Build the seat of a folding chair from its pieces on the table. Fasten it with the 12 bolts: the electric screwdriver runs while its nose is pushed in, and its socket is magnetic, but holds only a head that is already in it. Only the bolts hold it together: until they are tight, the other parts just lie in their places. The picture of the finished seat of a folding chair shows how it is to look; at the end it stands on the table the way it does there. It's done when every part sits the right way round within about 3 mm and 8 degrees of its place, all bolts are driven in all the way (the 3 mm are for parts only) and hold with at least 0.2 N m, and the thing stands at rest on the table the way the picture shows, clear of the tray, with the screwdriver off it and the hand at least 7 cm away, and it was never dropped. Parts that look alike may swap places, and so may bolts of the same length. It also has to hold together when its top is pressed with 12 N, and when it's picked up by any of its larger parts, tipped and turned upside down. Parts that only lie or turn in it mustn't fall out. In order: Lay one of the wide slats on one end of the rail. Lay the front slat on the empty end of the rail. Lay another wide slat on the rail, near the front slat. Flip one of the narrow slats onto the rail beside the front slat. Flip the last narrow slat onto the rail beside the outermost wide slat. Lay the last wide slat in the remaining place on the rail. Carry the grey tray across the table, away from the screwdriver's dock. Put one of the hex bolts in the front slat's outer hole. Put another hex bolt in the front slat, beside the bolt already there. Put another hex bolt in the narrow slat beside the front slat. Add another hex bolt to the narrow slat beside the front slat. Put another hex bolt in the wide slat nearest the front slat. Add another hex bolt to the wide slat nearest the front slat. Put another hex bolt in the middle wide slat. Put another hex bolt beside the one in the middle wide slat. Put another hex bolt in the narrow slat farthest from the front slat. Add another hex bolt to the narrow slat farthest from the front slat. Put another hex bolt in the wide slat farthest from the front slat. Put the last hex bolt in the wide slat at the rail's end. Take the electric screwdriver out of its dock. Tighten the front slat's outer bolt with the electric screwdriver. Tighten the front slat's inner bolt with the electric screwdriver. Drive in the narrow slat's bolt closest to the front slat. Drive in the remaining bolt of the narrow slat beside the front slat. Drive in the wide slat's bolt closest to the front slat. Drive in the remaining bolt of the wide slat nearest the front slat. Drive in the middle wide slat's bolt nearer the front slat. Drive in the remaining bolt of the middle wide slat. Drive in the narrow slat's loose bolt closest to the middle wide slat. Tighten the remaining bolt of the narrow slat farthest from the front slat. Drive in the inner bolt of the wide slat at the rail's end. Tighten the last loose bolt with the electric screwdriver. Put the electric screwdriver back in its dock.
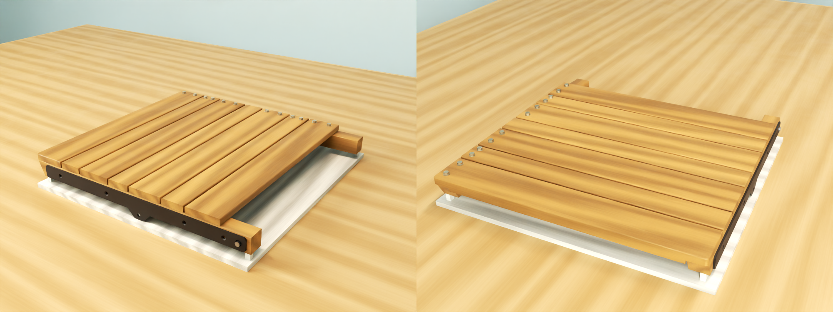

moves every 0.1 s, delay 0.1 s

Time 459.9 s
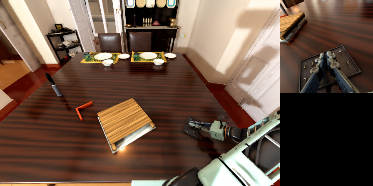C541 R593665359436550559568501574006e607551293

R499485500
R495476502501499497500
R489472505502498494500
R478478510503496489500
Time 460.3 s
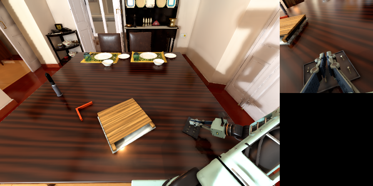C541 R591657360438552559567497574006e602542291

R467486515505493483500
R459493520507490479500
R456496522507488477500
R454498522506488476500e471476505
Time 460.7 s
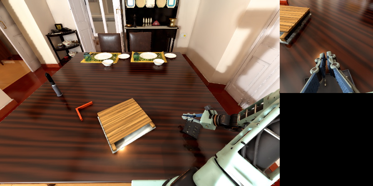C541 R575652368447564556552472581006e590530294

R454498521506487476500
R454497520505486477500
R453497521504486477500
R454497521503486477500
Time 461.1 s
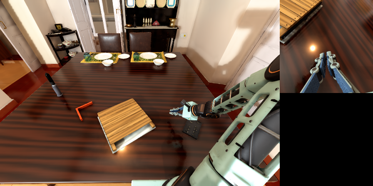C541 R555651377461576552521452585006e577522297

R454497521503485477500
R459497519502486480500
R466497515501488484500
R472498513500490487500e470496513
